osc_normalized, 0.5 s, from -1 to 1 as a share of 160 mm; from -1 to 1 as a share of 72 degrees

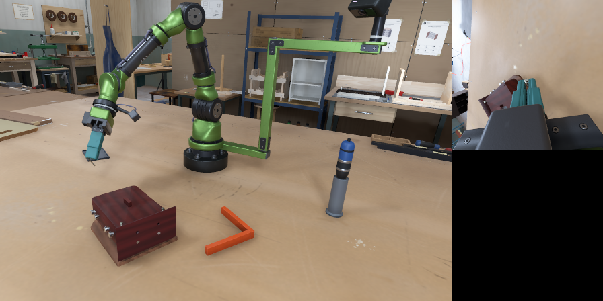R 393 -139 136, 56 14 -82, -65 -53 -54, 6. Camera 928 512 450, -85 -39 -35, -44 90 5

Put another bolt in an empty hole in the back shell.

[0.205, 0.262, 0.001, -0.210, -0.183, 0.409, 1.00]
